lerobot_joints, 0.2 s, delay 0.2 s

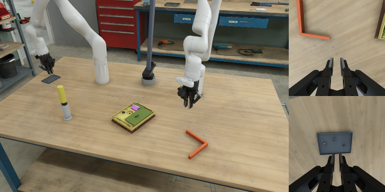R joints -49 35 36 116 -23 40 -5, 139 -698 77, -9 4 -100, -96 25 10, 11. L joints -7 18 -12 120 6 42 17, 401 312 150, 2 0 -100, -44 -90 -1, 18. Camera 1351 344 812, -80 -22 -55, -26 96 -1
{"right_j1.pos": -49.5, "right_j2.pos": 34.9, "right_j3.pos": 35.8, "right_j4.pos": 115.7, "right_j5.pos": -23.3, "right_j6.pos": 40.3, "right_j7.pos": -5.4, "right_grip.pos": 13, "left_j1.pos": -7.0, "left_j2.pos": 17.5, "left_j3.pos": -12.3, "left_j4.pos": 119.8, "left_j5.pos": 5.7, "left_j6.pos": 42.4, "left_j7.pos": 17.1, "left_grip.pos": 21}

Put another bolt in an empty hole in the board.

{"right_j1.pos": -56.2, "right_j2.pos": 40.2, "right_j3.pos": 33.5, "right_j4.pos": 112.6, "right_j5.pos": -31.7, "right_j6.pos": 38.0, "right_j7.pos": -7.2, "right_grip.pos": 13, "left_j1.pos": -7.2, "left_j2.pos": 17.6, "left_j3.pos": -12.4, "left_j4.pos": 119.7, "left_j5.pos": 5.5, "left_j6.pos": 42.6, "left_j7.pos": 17.3, "left_grip.pos": 21}
